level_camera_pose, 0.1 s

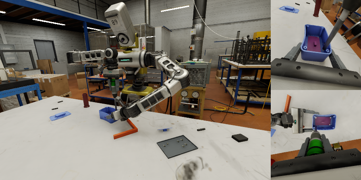R -138 202 740, -1 100 -1, -90 0 43, 35. L -150 364 720, -62 42 66, 72 0 69, 81. Base. Camera 406, -1 28 96, 100 5 0
R466551435499600499410500543035 L462591430438542566572500569081 B500500500

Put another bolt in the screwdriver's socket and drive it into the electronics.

R465555435499600499410500543025 L462592430438542566572500569071
